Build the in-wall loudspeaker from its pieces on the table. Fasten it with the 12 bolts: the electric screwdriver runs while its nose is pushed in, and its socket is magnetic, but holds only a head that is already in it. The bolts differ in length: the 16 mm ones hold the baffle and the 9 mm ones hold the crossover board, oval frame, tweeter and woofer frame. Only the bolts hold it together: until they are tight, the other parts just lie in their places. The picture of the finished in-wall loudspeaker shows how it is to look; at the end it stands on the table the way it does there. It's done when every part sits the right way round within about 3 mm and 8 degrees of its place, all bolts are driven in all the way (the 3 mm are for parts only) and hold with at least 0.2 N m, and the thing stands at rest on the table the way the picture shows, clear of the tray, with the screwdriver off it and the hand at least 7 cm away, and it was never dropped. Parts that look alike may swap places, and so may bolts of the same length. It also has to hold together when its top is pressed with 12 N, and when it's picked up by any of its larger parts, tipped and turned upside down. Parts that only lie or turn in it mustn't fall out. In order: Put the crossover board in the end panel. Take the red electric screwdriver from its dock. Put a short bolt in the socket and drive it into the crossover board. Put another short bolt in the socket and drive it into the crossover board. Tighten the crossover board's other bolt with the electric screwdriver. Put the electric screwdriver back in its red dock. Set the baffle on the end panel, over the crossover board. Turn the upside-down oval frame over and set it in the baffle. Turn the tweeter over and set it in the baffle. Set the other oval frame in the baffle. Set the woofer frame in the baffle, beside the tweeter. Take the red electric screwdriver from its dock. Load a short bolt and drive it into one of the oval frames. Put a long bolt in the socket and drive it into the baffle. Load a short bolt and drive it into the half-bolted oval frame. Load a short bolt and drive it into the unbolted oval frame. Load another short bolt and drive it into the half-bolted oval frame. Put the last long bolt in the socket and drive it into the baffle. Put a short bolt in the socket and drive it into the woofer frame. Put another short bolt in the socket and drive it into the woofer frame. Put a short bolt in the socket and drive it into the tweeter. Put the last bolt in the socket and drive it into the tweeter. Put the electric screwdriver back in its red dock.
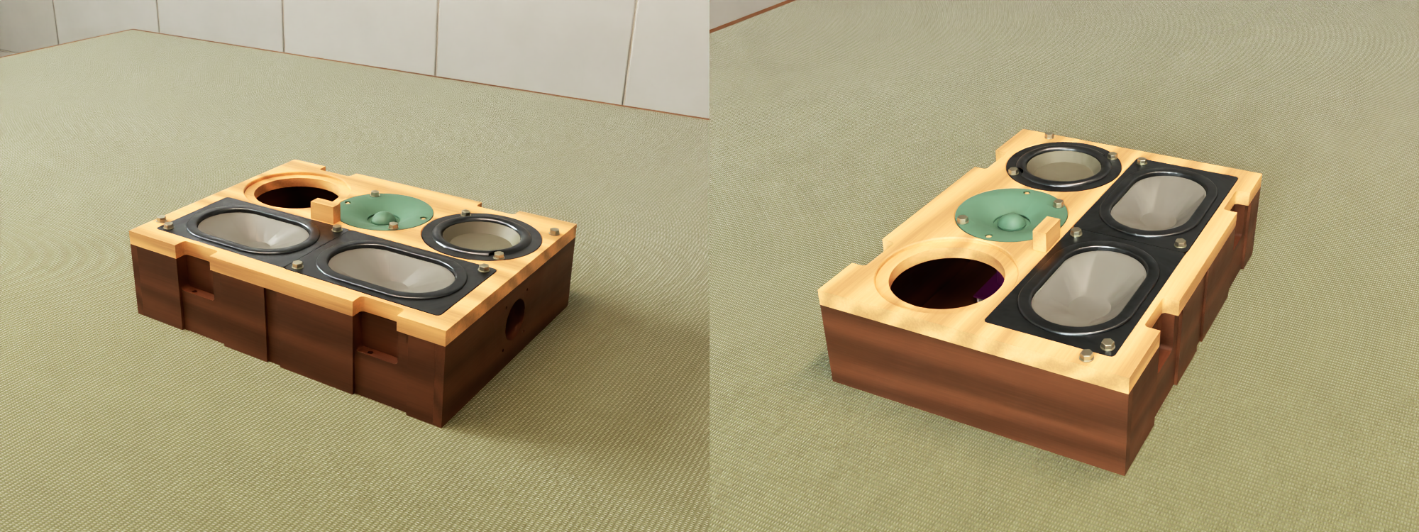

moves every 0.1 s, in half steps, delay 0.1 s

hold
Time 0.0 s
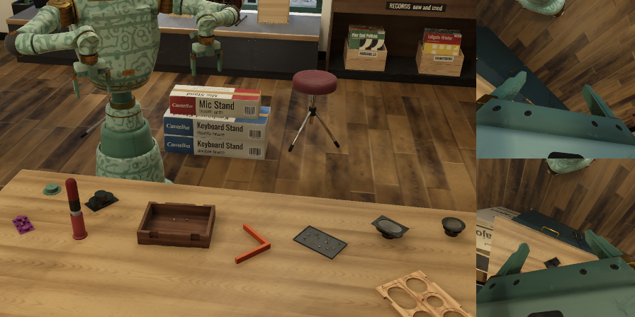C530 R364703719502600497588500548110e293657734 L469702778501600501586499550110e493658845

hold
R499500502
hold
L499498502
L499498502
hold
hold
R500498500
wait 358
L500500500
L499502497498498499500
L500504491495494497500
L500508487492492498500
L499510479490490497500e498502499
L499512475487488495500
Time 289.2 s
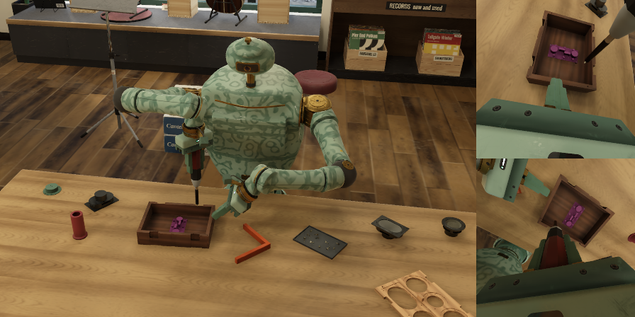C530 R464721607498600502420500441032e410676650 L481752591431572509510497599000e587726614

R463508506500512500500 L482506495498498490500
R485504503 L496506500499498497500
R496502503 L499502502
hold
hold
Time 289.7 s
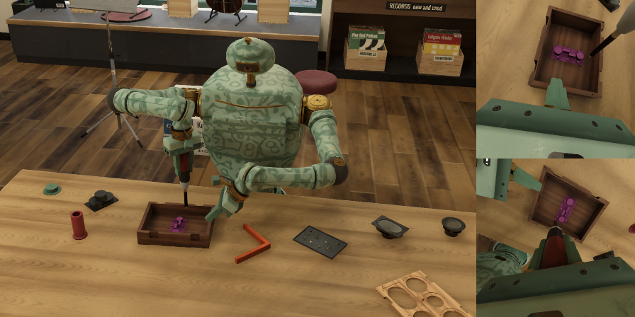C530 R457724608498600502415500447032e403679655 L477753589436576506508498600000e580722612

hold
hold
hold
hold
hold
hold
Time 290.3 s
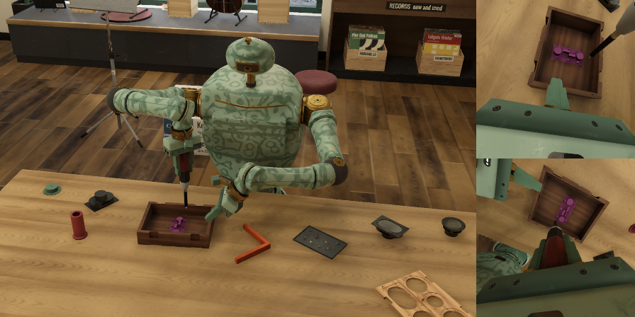C530 R457724608498600502415500447032e403679655 L477753590436576507508498600000e580722612

hold
hold
hold
hold
hold
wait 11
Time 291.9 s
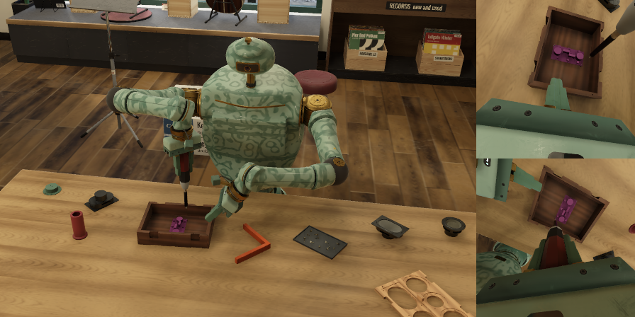C530 R457724608498600502415500447032e403679655 L477753590436576507508498600000e580722612

hold
hold
hold
hold
hold
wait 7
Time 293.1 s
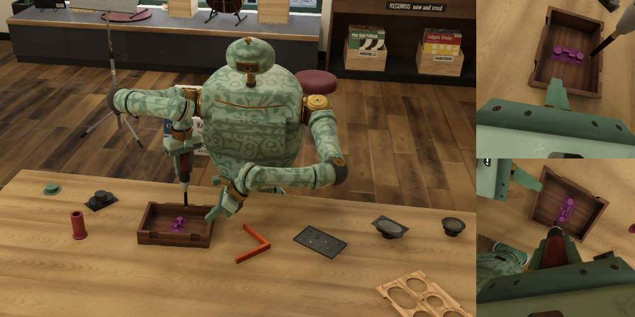C530 R457724608498600502415500447032e403679655 L477753590436576507508498600000e580722612

hold
hold
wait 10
R499498502
R498504504
R498514508
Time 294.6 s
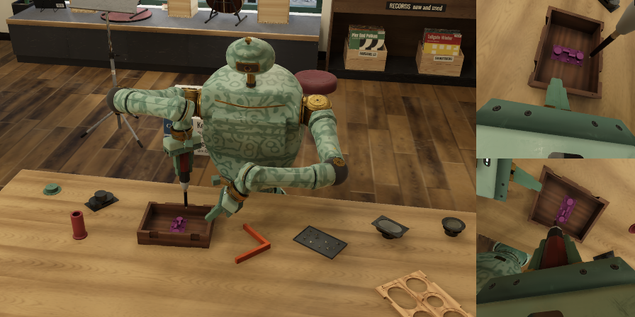C530 R457724608498600502416500446032e403679655 L477753590436576507508498600000e580722612

R498530508
R497540505
R499536502
R499524502
R501510503
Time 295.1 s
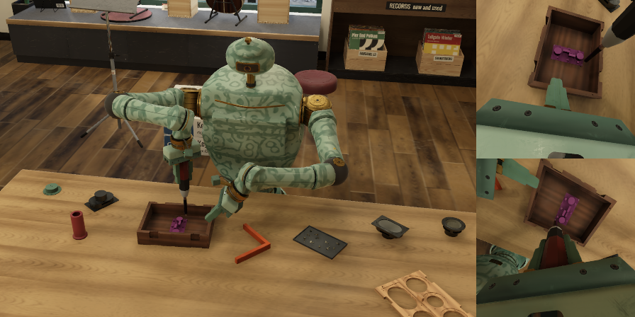C530 R456733609499600502416500447032e401684655 L477753590436576507508498600000e580722612

hold
hold
hold
hold
hold
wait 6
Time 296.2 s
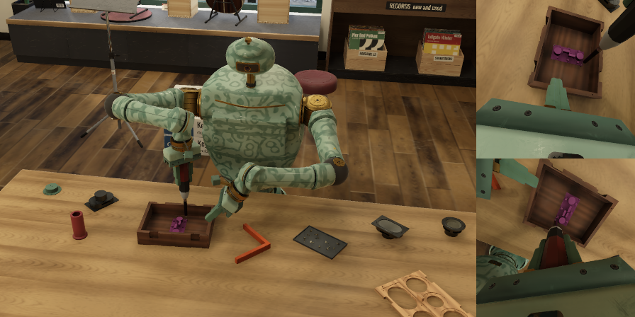C530 R456734609499600502416500447032e401685655 L477753590436576507508498600000e580722612

hold
hold
hold
hold
hold
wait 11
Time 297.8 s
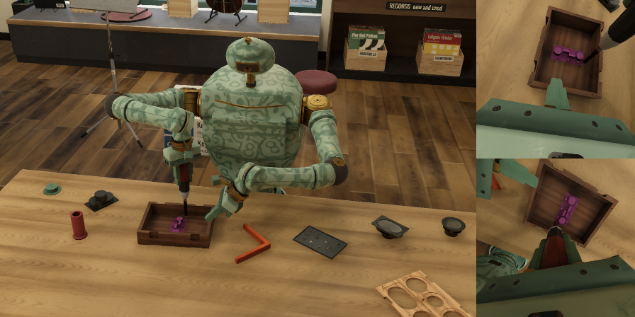C530 R456734609499600502415500447032e401685655 L477753590436576507508498600000e580722612

hold
R500500500
R502506501
R502510501
R502508501499500502500
R500504500
hold
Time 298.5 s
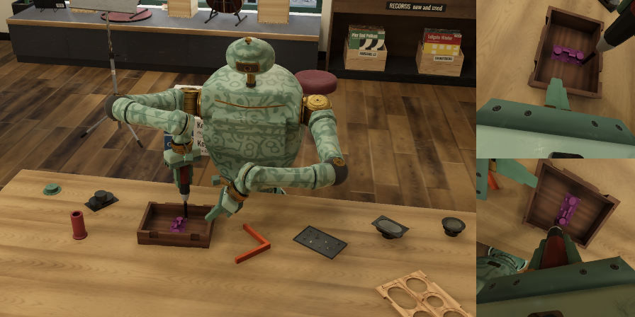C530 R456736609498600502415499447032e401686654 L477753590436576507508498600000e580722612

hold
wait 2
R499500502500500500500
hold
R503500504
R506500505
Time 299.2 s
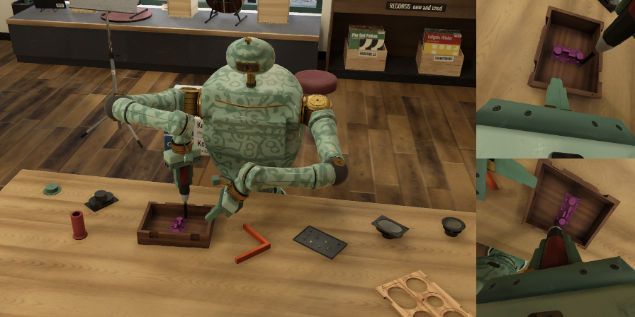C530 R456736609498600502415499447032e401686654 L477753590436576507508498600000e580722612

R502500505
R493500501
R494500499
R504500500
hold
